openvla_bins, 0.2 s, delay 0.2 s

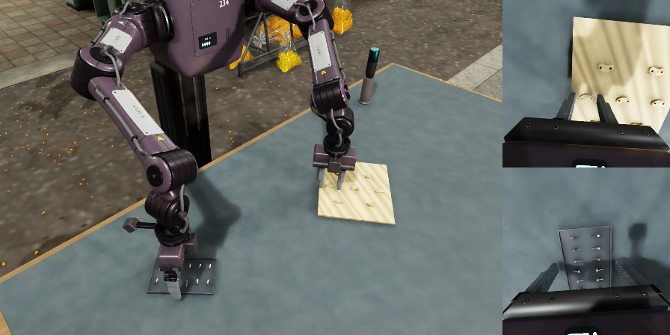R -160 233 894, 1 77 64, 3 -64 77, 110. L 224 46 1126, 0 77 64, 99 11 -14, 40. Base. Camera 772, -1 -77 -64

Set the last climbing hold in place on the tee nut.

130 130 132 128 128 128 255 128 120 120 128 128 128 93 128 128 128
